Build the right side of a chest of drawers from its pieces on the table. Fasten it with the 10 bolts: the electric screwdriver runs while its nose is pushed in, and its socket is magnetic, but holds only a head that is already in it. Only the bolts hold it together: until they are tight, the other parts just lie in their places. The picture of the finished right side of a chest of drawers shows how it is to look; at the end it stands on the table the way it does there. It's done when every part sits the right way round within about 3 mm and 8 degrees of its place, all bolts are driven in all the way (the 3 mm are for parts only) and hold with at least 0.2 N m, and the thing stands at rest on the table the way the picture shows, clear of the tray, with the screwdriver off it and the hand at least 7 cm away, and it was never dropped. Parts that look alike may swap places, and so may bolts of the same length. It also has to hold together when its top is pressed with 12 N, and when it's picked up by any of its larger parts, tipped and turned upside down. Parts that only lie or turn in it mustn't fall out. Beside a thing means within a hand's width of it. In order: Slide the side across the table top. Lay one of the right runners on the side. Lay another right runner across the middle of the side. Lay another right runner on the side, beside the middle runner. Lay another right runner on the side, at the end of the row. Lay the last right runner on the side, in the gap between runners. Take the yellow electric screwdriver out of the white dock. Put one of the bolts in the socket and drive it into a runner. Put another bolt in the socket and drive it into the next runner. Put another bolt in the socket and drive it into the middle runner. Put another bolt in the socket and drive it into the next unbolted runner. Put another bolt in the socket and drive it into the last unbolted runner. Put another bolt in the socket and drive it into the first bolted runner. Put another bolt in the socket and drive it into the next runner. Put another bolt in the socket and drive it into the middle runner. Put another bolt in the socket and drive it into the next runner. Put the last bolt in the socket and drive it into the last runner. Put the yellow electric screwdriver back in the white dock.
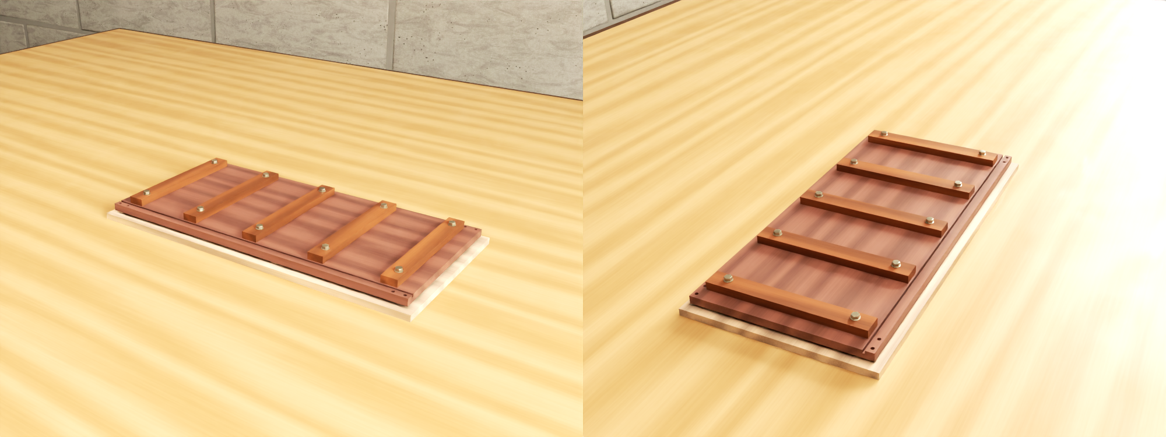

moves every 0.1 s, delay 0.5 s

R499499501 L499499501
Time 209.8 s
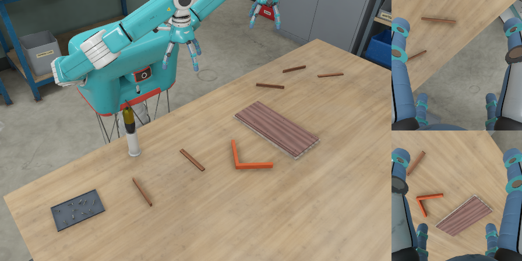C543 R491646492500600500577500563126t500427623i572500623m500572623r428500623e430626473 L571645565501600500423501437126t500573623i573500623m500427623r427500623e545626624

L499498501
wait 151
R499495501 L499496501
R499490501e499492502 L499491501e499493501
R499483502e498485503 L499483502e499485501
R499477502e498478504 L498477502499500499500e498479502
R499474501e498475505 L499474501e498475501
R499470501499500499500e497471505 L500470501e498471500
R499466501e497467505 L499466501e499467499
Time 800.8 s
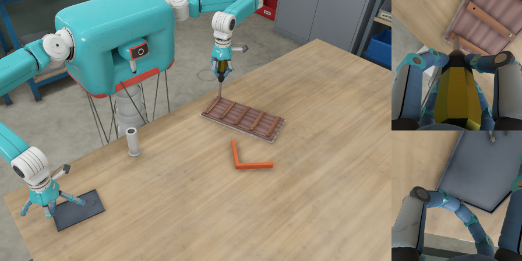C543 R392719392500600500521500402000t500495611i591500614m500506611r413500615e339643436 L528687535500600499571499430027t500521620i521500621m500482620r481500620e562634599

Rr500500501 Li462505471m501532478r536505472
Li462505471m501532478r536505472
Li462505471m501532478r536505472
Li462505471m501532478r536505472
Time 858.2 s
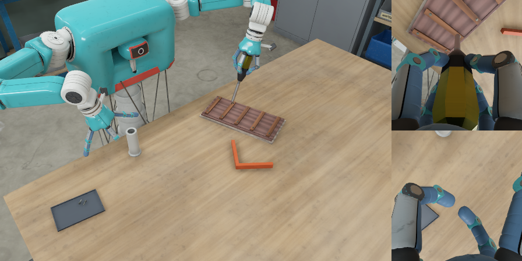C543 R437678429525596515563496422011t500488611i594500610m500512611r404500609e352634430 L547672515479597487581510442027t500521620i521500621m500481620r481500620e561629594

R477533474495498506500 L503504502502503496500i463505471m499533475r536505471
R478532476496498506500 L500507501i463505471m499533475r536505471
R479531479497498506500 L499507501i463505471m499533475r536505471
R484528484497498504500 L499507500i463505471m499533475r536505471
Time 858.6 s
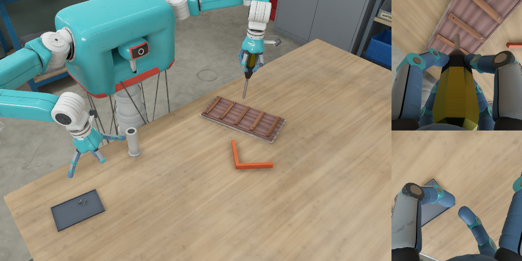C543 R428689418516598510565497424011t500488611i594500610m500512611r404500609e348637431 L553670517493600495575502434027t500521620i521500621m500481620r481500620e561627591

R490524490498499503500 L500506500i463505471m499533475r536505471
R495517495 L499503501i463505471m499533475r536505471
R498509498499500500500 L499501501i463505471r536505471
R499503501 Li463505471r536505471
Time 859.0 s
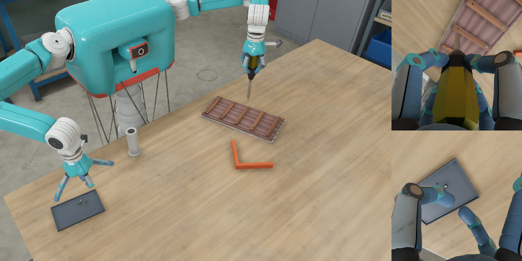C543 R418704406506600504568498427011t500488611i594500610m500512611r404500609e347642432 L556672518501600500571499430027t500521620i521500621m500481620r481500620e561627590

Li463505471r536505471
Li463505471r536505471
R500498500 Li463505471r536505471
Li463505471r536505471
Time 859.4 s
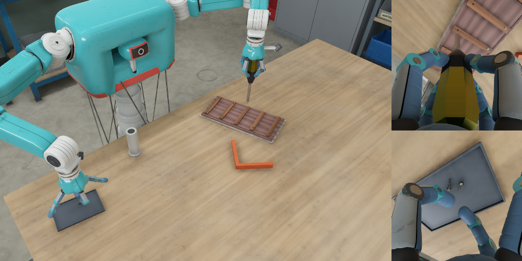C543 R412717400500600501570501428011t500488611i594500610m500512611r404500609e348646431 L555677518500600500571500430027t500521620i521500621m500481620r481500620e561629590

Li463505471r536505471
Li463505471r536505471
Li463505471r536505471
Li463505471r536505471
Li463505471r536505471
Li463505471r536505471
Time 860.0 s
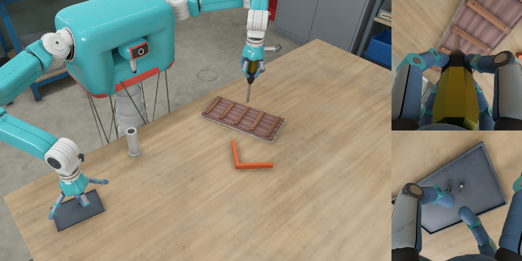C543 R412718400500600500570500428011t500488611i594500610m500512611r404500609e348647431 L555677518500600500571500430027t500521620i521500621m500481620r481500620e561629590

Li463505471r536505471
Li463505471r536505471
Li463505471r536505471
Li463505471r536505471
Li463505471r536505471
Li463505471r536505471
Li463505471r536505471
Li463505471r536505471
Li463505471r536505471
Li463505471r536505471
Li463505471r536505471
Li463505471r536505471
Li463505471r536505471
Li463505471r536505471
Li463505471r536505471
Li463505471r536505471
Li463505471r536505471
Li463505471r536505471
Li463505471r536505471
Li463505471r536505471
Li463505471r536505471
Li463505471r536505471
L500499500i463505471r536505471
L501502500i463505471r536505471
L502505500i463505471m499533474r536505471
L502507501i463505471m499533474r536505471
L501505501i463505471r536505471
L500502501i463505471r536505471
L500499501i463505471r536505471
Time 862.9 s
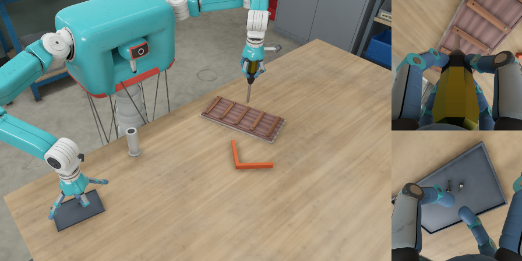C543 R412718400500600500570500428011t500488611i594500610m500512611r404500609e348647431 L556678518501600500571499430027t500521620i521500621m500481620r481500620e561629590

Li463505471r536505471
Li463505471r536505471
Li463505471r536505471
Li463505471r536505471
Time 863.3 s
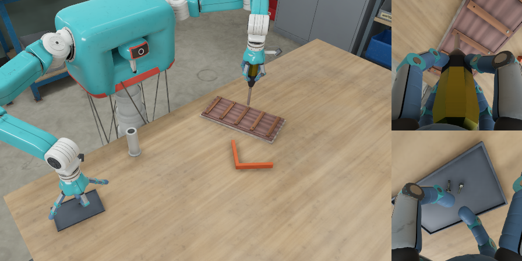C543 R412718400500600500570500428011t500488611i594500610m500512611r404500609e348647431 L557681518500600500571500430027t500521620i521500621m500481620r481500620e561631590

Li463505471m499533474r536505471
Li463505471m499533474r536505471
Li463505471m499533474r536505471
Li463505471m499533474r536505471
Li463505471m499533474r536505471
Li463505471m499533474r536505471
Li463505471m499533474r536505471
Li463505471m499533474r536505471
Li463505471m499533474r536505471
L499498500i463505471m499533474r536505471
Li463505471m499533474r536505471
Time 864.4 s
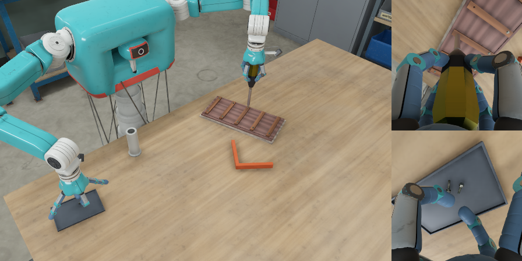C543 R412718400500600500570500428011t500488611i594500610m500512611r404500609e348647431 L557682518500600500571500430027t500521620i521500621m500481620r481500620e561631591

L499499501i463505471m499533474r536505471
L499499501i463505471m499533474r536505471
L499500501i463505471m499533474r536505471
L499500501i463505471m499533474r536505471
L499501501i463505471m499533474r536505471
L499501501i463505471m499533474r536505471
L499500501i463505471m499533474r536505471
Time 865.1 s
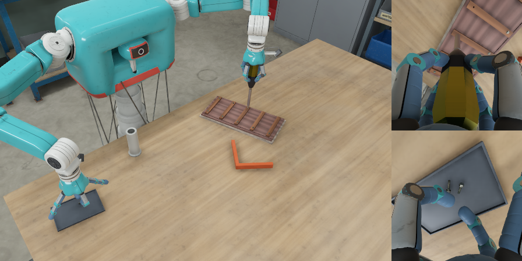C543 R412718399500600500570500428011t500488611i594500610m500512611r404500609e348647431 L557682518500600500571499430027t500521620i521500621m500481620r481500620e561631590

Li463505471m499533474r536505471
Li463505471m499533474r536505471
Li463505471m499533474r536505471
Li463505471m499533474r536505471
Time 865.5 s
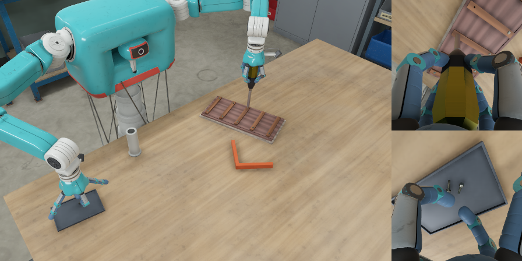C543 R412718399500600500570500428011t500488611i594500610m500512611r404500609e348647431 L557683518501600500571499430027t500521620i521500621m500481620r481500620e562632591

Li463505471m499533474r536505471
Li463505471m499533474r536505471
Li463505471m499533474r536505471
Li463505471m499533474r536505471
Li463505471m499533474r536505471
Li463505471m499533474r536505471
Li463505471m499533474r536505471
L499499501i463505471m499533474r536505471
L499502501i463505471m499533474r536505471
L499504501i463505471m499533474r536505471
L500505501i463505472m499533475r536505472
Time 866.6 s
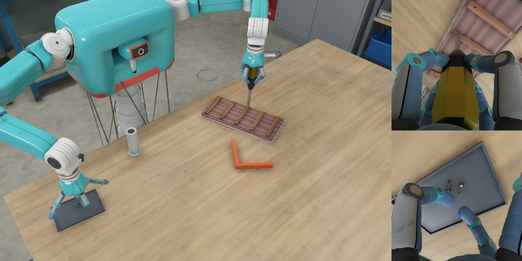C543 R412718400500600500570500428011t500488611i594500610m500512611r404500609e348647431 L557684518500600500571499430027t500521620i521500621m500481620r481500620e562632591

Li463505472m499533475r536505472
L500503501i463505472m499533475r536505472
Li463505472m499533475r536505471
L499504501i463505472m499533475r536505471
Li463505472m499533475r536505472
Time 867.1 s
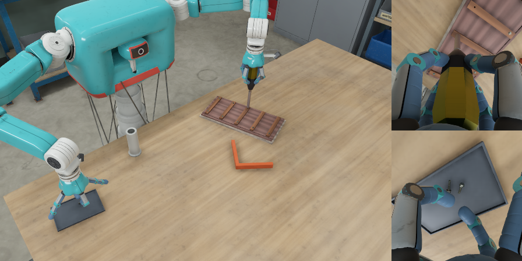C543 R412718400501600500570500428011t500488611i594500610m500512611r404500609e348647431 L556685518501600499571499430027t500521620i521500621m500481620r481500620e562632591

Li463505472m499533475r536505472
L500503502t500476485i463505472m499533475r536505471
Li463505472m499533475r536505471
Li463505472m499533475r536505471e501510501
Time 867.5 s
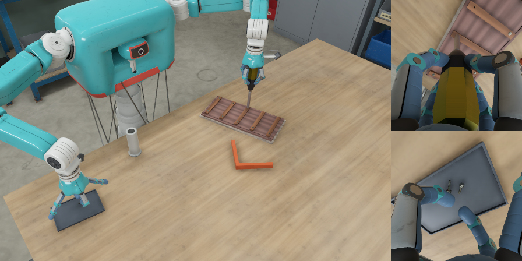C543 R412718400501600500570500428011t500488611i594500610m500512611r404500609e348647431 L556685518501600499571499430027t500521620i521500621m500481620r481500620e562633591

Li463505472m499533475r536505472
L500504501i463505472m499533475r536505472
Li463505472m499533475r536505472
Li463505472m499533475r536505471
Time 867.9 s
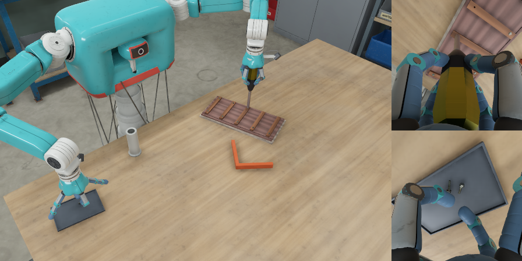C543 R412718400501600500570500428011t500488611i594500610m500512611r404500609e348647431 L556685518501600499571499430027t500521620i521500621m500481620r481500620e562633591

L500504502i463505472m499533475r536505471
Li463505472m499533475r536505472
L500504502i463505472m499533475r536505472
L499504501i463505472m499533475r536505472
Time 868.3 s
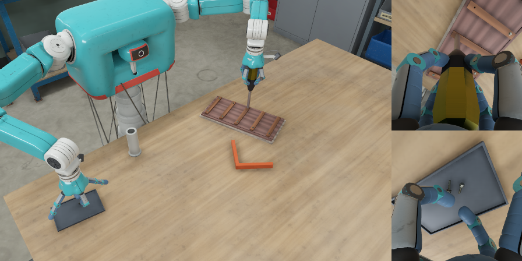C543 R412718399501600500570500428011t500488611i594500610m500512611r404500609e348648431 L556685518501600499571499430027t500521620i521500621m500481620r481500620e562635591

L499505501i463505472m499533475r536505471
Li463505472m499533475r536505471
L500504502i463505472m499533475r536505471
Li463505472m499533475r536505472
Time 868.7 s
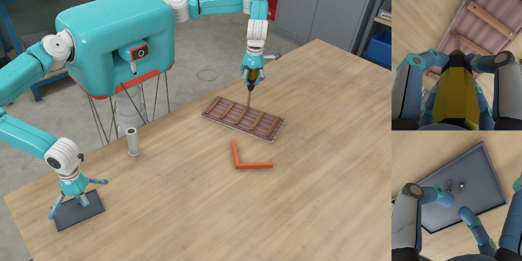C543 R412718400501600500570500428011t500488611i594500610m500512611r404500609e348648431 L557686518501600499571499430027t500521620i521500621m500481620r481500620e562635591

Li463505472m499533475r536505472
L500505501i463505472m499533475r536505471
Li463505472m499533475r536505471
Li463505472m499533475r536505471
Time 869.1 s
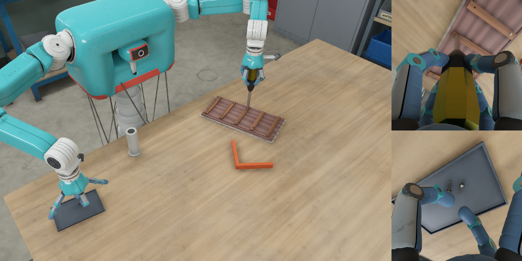C543 R411718400501600500570500428011t500488611i594500610m500512611r404500609e348648431 L556686518501600499572499430027t500521620i521500621m500481620r481500620e562635591

Li463505472m499533475r536505471
Li463505472m499533475r536505471
Li463505472m499533475r536505471
Li463505472m499533475r536505471
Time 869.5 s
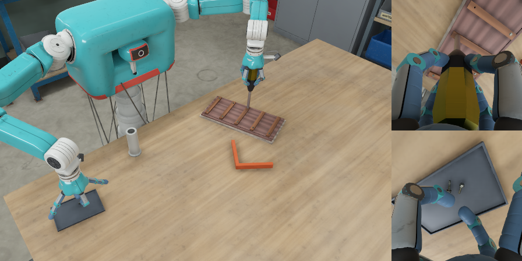C543 R411718400501600500570500428011t500488611i594500610m500512611r404500609e348648431 L556686518501600499571499430027t500521620i521500621m500481620r481500620e562635591

Li463505472m499533475r536505471
Li463505472m499533475r536505471
L499505502i463505472m499533475r536505471
Li463505472m499533475r536505471
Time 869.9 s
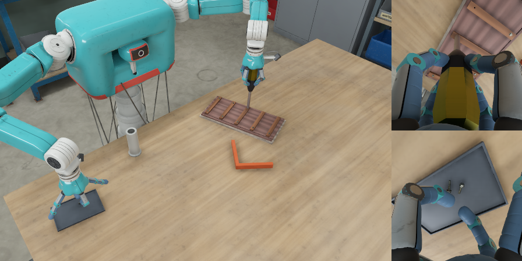C543 R412718400501600500570500428011t500488611i594500610m500512611r404500609e348648431 L557686518501600499571499430027t500521620i521500621m500481620r481500620e562635591

Li463505472m499533475r536505471
L500504501i463505472m499533475r536505471
Li463505472m499533475r536505471
Li463505472m499533475r536505471
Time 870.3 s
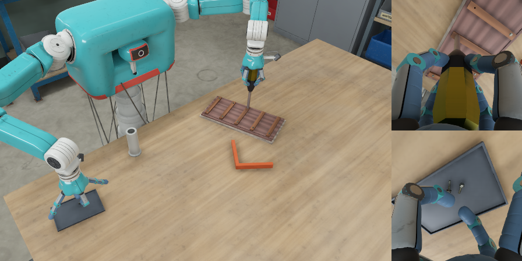C543 R412718400501600500570500428011t500488611i594500610m500512611r404500609e348648431 L557686518501600499571499430027t500521620i521500621m500481620r481500620e562635591

L500505502i463505472m499533475r536505471
Li463505472m499533475r536505471
R500499501 Li463505472m499533475r536505471
R501501501 Li463505472m499533475r536505471
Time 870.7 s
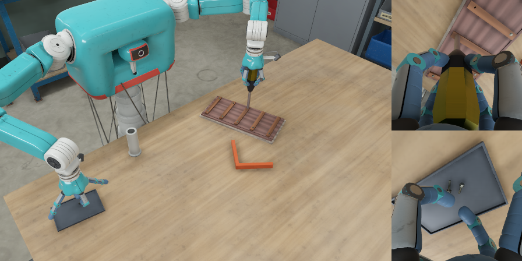C543 R411718400501600500570500428011t500488611i594500610m500512611r404500609e348648431 L556687518501600499571499430027t500521620i521500621m500481620r481500620e562635591

R502503502 Li463505472m499533475r536505471
R502504502500499500500 Li463505472m499533475r536505471
R502504502 Li463505472m499533475r536505471
R502503502 Li463505472m499533475r536505471
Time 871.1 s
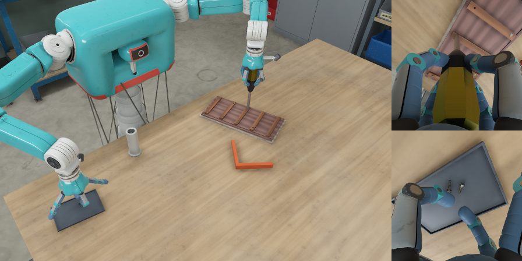C543 R411718400501600500570500428011t500488611i594500610m500512611r404500609e348648431 L556687518501600499572499430027t500521620i521500621m500481620r481500620e562635591

R502503502500499500500 Li463505472m499533475r536505471
R501503502 Li463505472m499533475r536505471
R501504501 Li463505472m499533475r536505471
R501504500 Li463505472m499533475r536505471
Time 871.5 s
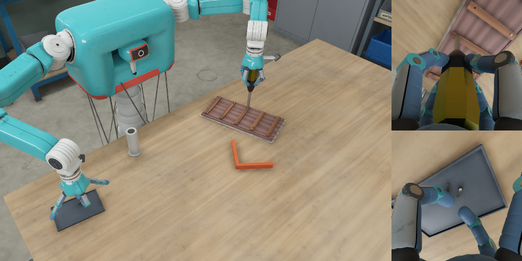C543 R412720400501600500570500429011t500488611i594500610m500512611r404500609e348649431 L556687518501600499571499430027t500521620i521500621m500481620r481500620e562635591

R501504500 Li463505472m499533475r536505471
R500503500 Li463505472m499533475r536505471
R501502499 Li463505472m499533475r536505471
R502500498 Li463505472m499533475r536505471
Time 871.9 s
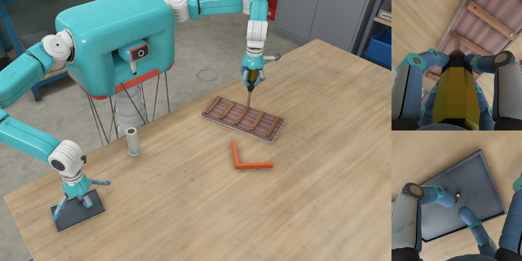C543 R413722401501600500571500429011t500488611i594500610m500512611r404500609e349650431 L556687518501600499571499430027t500521620i521500621m500481620r481500620e562635591

R503500498t500499500 Li463505472m499533475r536505471
R503500498 Li463505472m499533475r536505471
R502500498 Li463505472m499533475r536505471
Rt500504500i502500498m500496500 Li463505472m499533475r536505471
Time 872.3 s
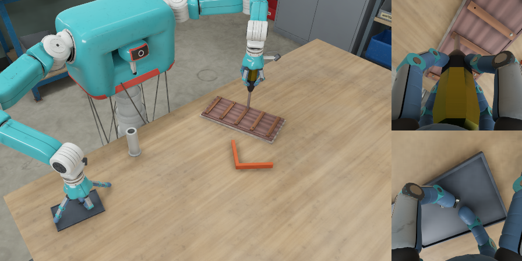C543 R413724401501600500571500429011t500488611i594500610m500512611r404500609e349651431 L556687518501600499571499430027t500521620i521500621m500481620r481500620e562635591

Li463505472m499533475r536505471
Rt500504501m500496501 Li463505472m499533475r536505471
Rt500504501m500496501 Li463505472m499533475r536505471
Rt500504501m500496501 Li463505472m499533475r536505471
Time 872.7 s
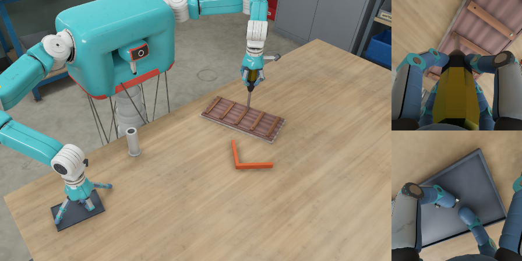C543 R414725400501600500571500429011t500488611i594500610m500512611r404500608e351652430 L556687518501600499571499430027t500521620i521500621m500481620r481500620e562635591

Rt500505500m500495500 Li463505472m499533475r536505471
Rt500501499i502500498m500498498r501500501 Li463505472m499533475r536505471
Rt500502497i499500500m500495495r503500503 Li463505472m499533475r536505471
Ri497500502r505500504 Li463505472m499533475r536505471
